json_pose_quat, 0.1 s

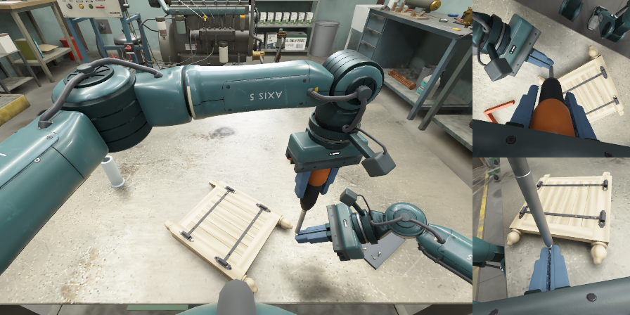R 381 -156 95, 15 82 -55, 98 -17 0, 2. L 387 -143 262, -1 0 -100, -19 98 0, 37. Base. Head 0 41. Camera 114 0 578, 75 0 -66, 0 -100 0
{"right": {"position": [0.381, -0.156, 0.095], "rotation": [0.304, -0.675, -0.566, -0.363], "gripper": 0.002}, "left": {"position": [0.387, -0.143, 0.262], "rotation": [0.004, 0.097, -0.995, 0.000], "gripper": 0.037}, "base": [0.000, 0.000, 0.000], "head": [0.000, 0.716]}

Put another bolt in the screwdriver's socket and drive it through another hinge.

{"right": {"position": [0.382, -0.157, 0.097], "gripper": 0.000}, "left": {"position": [0.386, -0.143, 0.261], "rotation": [0.004, 0.063, -0.998, 0.000], "gripper": 0.027}}
